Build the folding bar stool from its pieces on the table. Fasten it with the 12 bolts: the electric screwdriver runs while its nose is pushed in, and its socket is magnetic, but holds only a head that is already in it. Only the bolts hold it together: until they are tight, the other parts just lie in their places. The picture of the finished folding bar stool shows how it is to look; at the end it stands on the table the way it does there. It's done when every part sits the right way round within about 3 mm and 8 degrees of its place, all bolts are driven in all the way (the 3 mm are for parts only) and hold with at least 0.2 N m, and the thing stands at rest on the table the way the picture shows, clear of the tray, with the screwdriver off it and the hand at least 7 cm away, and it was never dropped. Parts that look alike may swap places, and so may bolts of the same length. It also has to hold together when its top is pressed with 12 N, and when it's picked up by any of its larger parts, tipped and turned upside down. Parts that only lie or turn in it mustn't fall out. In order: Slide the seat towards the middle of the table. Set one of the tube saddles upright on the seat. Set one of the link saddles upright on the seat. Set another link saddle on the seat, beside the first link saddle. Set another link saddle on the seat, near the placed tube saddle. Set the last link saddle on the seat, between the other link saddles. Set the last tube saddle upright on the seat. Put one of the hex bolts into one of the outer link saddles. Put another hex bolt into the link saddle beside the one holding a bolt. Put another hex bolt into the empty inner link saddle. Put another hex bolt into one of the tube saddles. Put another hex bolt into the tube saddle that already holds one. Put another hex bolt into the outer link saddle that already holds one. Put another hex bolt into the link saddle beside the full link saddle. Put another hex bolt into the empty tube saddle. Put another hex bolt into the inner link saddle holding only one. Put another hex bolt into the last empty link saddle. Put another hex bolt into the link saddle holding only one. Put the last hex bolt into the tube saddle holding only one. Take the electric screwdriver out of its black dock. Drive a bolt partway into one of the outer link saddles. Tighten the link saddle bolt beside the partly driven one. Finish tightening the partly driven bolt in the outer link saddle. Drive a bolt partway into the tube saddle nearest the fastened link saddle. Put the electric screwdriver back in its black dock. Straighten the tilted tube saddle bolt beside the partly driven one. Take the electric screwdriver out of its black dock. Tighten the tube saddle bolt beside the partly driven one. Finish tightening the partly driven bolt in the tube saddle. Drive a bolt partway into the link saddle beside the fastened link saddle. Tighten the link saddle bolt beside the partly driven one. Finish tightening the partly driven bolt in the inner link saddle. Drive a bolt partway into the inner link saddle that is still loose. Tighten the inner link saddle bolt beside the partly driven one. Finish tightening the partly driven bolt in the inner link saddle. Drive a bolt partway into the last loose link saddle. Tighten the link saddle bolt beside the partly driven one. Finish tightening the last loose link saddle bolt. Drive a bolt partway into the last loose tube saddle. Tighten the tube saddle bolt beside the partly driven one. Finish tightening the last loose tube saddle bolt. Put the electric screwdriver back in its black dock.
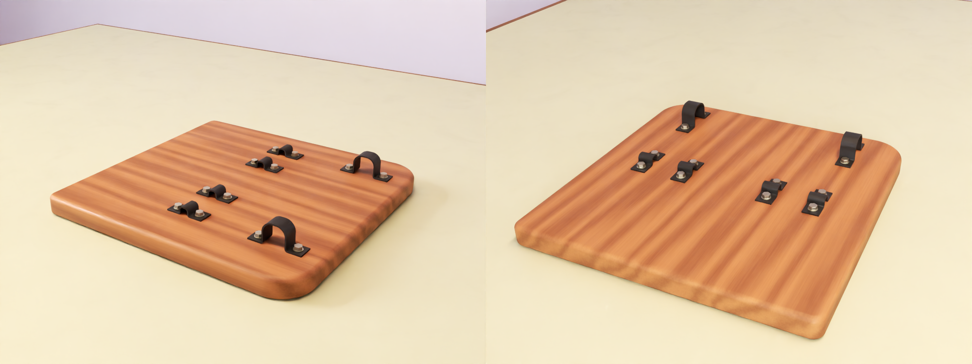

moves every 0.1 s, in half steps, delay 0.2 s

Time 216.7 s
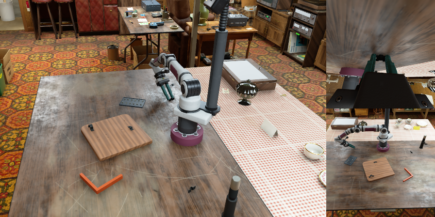C532 R516735652544571445579500562023

hold
hold
R500500502
hold
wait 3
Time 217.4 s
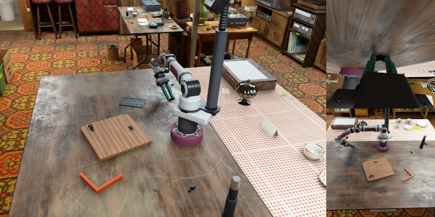C532 R516735653544571445579500562023

hold
hold
hold
hold
R500498500
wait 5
R500500500500500500483
hold
hold
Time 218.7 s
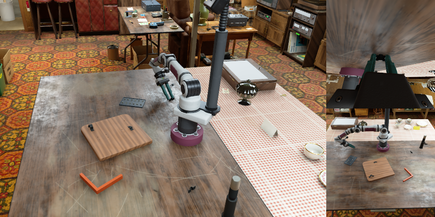C532 R516735653544571445579500562023

hold
hold
hold
hold
hold
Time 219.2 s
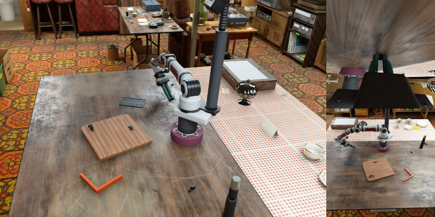C532 R516735653544571445579500562010

hold
hold
R500498500
R500486500
R500476500
R500482500
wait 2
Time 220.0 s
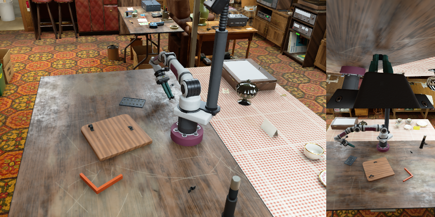C532 R516731653543571445579500562010

hold
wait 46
R500494500
R500484500
R494472499503502497500
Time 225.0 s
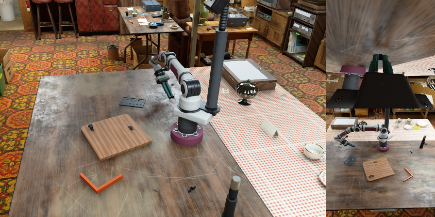C532 R516731653544571445579500562010

R482462496506504493500
R461460491513506487500
R434464483524512477500
R416470473531516472500
